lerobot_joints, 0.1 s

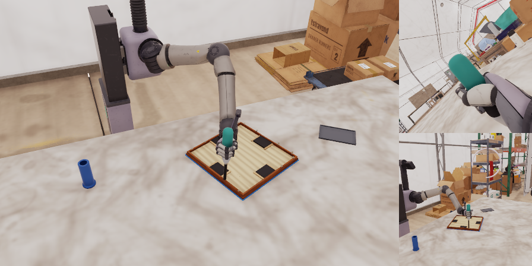R joints 111 35 -57 88 75 50 81, 171 -749 179, 19 -98 10, -98 -18 10, 0, tips 30 49 88, 16 28 65, 4 26 63, -7 23 60. Torso joints 650. Base. Camera -233 -1495 914, 28 74 -61, 94 -35 0
{"j1.pos": 110.7, "j2.pos": 34.9, "j3.pos": -57.4, "j4.pos": 88.1, "j5.pos": 75.0, "j6.pos": 50.2, "j7.pos": 81.1, "grip.pos": 0, "thumb_x.pos": 30.1, "thumb_y.pos": 49.4, "thumb_z.pos": 88.4, "index_x.pos": 16.3, "index_y.pos": 27.9, "index_z.pos": 64.6, "middle_x.pos": 4.2, "middle_y.pos": 25.8, "middle_z.pos": 63.3, "ring_x.pos": -7.1, "ring_y.pos": 22.7, "ring_z.pos": 59.7, "t1.pos": 650.3, "forward.pos": 0.0, "left.pos": 0.0, "turn_left.pos": 0.0}

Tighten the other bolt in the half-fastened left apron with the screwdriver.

{"j1.pos": 110.1, "j2.pos": 35.3, "j3.pos": -56.7, "j4.pos": 87.7, "j5.pos": 75.4, "j6.pos": 50.6, "j7.pos": 81.5, "grip.pos": 0, "thumb_x.pos": 28.9, "thumb_y.pos": 60.3, "thumb_z.pos": 81.7, "index_x.pos": 16.3, "index_y.pos": 35.9, "index_z.pos": 41.7, "middle_x.pos": 4.0, "middle_y.pos": 38.8, "middle_z.pos": 46.3, "ring_x.pos": -8.1, "ring_y.pos": 34.6, "ring_z.pos": 42.5, "t1.pos": 649.9, "forward.pos": 0.1, "left.pos": -0.1, "turn_left.pos": 0.0}
